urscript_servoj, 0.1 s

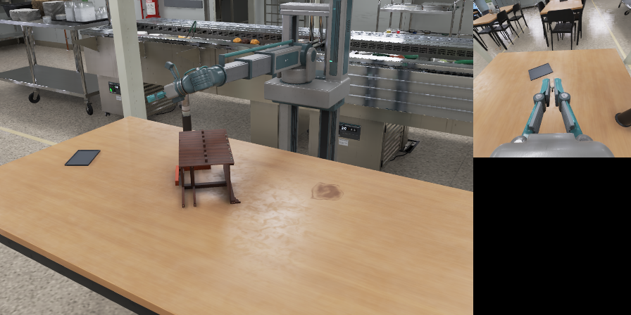R joints 1 94 153 153 -66 -79 -91, 860 -214 248, 20 -90 -38, -98 -17 -12, 7. Torso joints 555. Base. Camera 2156 1023 763, -76 -50 -40, -54 84 -3
servoj([0.0112, 1.6335, 0.153, 0.153, -1.1597, -1.3845, -1.5882])
rq_move(237)
set_torso([0.555])
set_base([0.000, 0.000, 0.0000])

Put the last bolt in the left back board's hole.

servoj([0.0113, 1.6346, 0.152, 0.152, -1.1595, -1.3845, -1.5884])
set_base([0.002, 0.063, -0.0007])
